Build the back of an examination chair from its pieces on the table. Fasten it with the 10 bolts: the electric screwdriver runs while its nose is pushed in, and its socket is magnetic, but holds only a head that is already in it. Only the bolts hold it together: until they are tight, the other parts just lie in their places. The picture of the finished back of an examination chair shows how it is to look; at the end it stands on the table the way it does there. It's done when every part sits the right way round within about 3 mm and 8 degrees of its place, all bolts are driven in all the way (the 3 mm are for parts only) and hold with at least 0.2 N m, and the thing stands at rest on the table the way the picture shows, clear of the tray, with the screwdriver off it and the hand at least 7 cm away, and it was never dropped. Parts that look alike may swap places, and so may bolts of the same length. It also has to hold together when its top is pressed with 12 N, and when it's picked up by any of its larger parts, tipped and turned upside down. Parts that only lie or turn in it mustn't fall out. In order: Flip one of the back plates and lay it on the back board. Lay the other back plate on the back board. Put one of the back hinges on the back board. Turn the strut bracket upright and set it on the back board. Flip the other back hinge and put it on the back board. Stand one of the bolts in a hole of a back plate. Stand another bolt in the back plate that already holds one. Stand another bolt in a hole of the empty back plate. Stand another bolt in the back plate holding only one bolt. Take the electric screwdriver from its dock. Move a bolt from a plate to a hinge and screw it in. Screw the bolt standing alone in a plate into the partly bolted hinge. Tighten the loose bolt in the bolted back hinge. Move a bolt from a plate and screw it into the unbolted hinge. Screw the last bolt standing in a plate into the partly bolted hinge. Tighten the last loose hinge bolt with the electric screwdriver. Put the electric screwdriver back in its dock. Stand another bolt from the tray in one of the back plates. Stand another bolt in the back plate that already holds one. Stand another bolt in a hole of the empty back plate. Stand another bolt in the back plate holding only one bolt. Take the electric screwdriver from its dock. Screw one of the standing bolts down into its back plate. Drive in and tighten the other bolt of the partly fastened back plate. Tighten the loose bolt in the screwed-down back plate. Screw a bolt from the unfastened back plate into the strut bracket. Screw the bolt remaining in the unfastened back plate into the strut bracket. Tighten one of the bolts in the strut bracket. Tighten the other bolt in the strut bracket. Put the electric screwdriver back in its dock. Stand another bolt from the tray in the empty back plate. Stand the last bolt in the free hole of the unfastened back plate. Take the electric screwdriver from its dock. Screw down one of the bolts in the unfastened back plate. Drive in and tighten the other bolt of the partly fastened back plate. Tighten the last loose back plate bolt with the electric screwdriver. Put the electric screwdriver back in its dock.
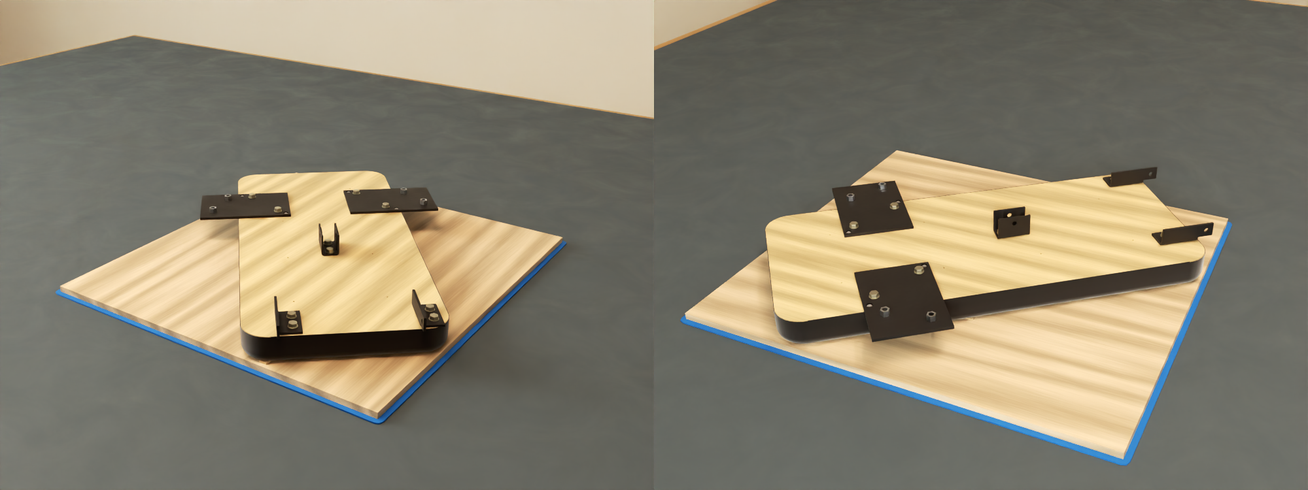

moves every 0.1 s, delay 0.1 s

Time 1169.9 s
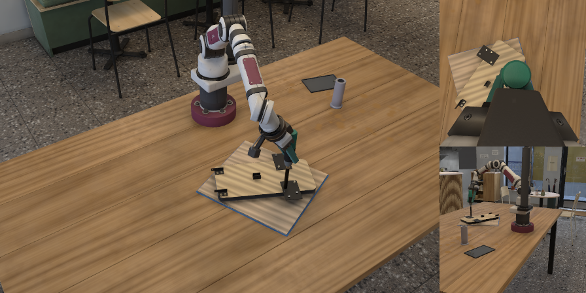C541 R551720495540587528559499419030

hold
R501500500
hold
R501500499
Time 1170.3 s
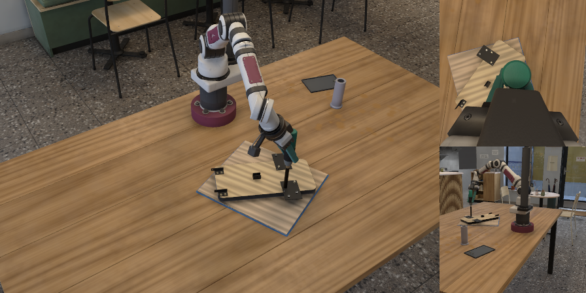C541 R551720495540588527559498419030

R500500499
R499500499
R499500499
R499500499500500500500
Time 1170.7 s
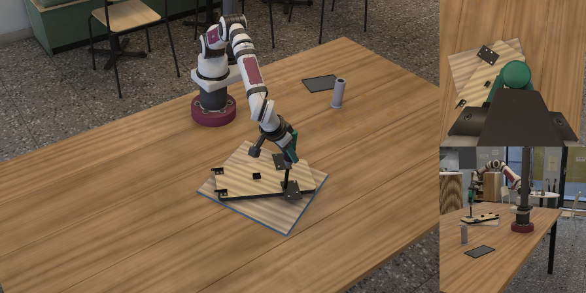C541 R551720495540588527559499419030

R500501500
hold
hold
hold
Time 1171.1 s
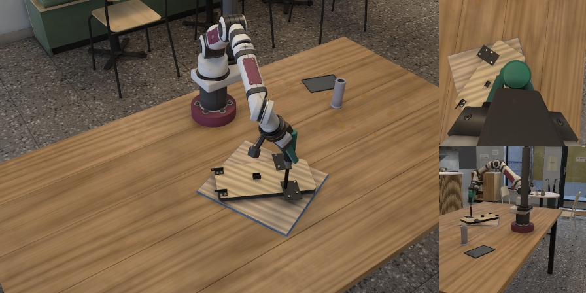C541 R551720495540587528559499419030

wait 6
R500502500
R500503500
R500504500
R500504500
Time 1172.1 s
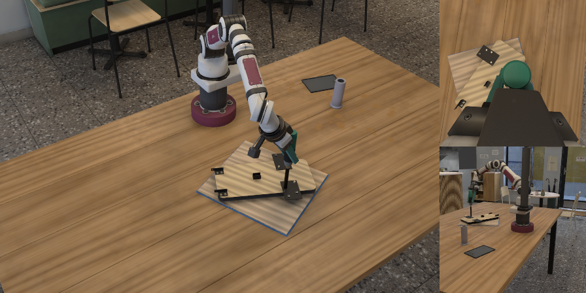C541 R551720495540587528559499419030

hold
hold
R500503500
hold
